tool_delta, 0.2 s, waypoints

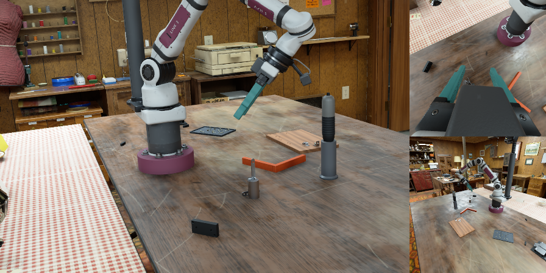R 74 248 1189, -59 80 10, 25 7 97, 60. Camera 450, -2 25 97, 100 7 0

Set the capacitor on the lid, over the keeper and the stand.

R498493499489498514500
